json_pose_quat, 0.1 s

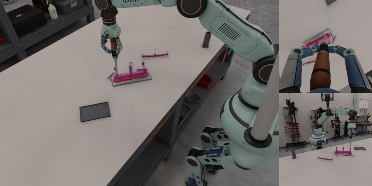R 611 176 231, -1 -3 -100, 99 -10 -1, 22, tips 0 -25 145, 15 7 144, -15 7 144. Base. Camera -13 787 836, 42 -55 -73, -80 -60 -1
{"arm": {"position": [0.611, 0.176, 0.231], "rotation": [0.006, 0.742, 0.670, -0.012], "gripper": 0.022, "thumb": [0.000, -0.025, 0.145], "index": [0.015, 0.007, 0.144], "middle": [-0.015, 0.007, 0.144]}, "base": [0.000, 0.000, 0.000]}

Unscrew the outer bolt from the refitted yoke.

{"arm": {"position": [0.610, 0.174, 0.233], "rotation": [0.004, 0.870, 0.494, -0.009], "gripper": 0.008, "thumb": [-0.002, 0.005, 0.129], "index": [-0.002, -0.006, 0.132], "middle": [0.011, -0.018, 0.119]}}
